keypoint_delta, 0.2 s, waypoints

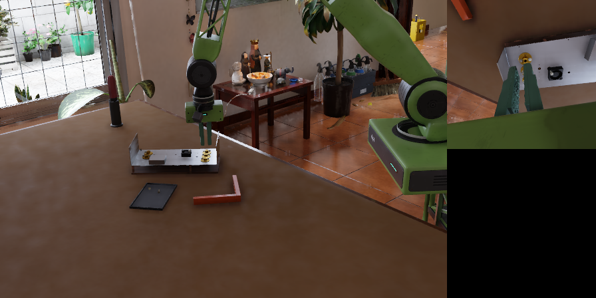R -80 639 1534, 0 100 4, -100 0 -6, 10. Base. Camera 725, -2 39 92, 100 4 0

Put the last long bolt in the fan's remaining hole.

R495483499502500491503500483 B500500500
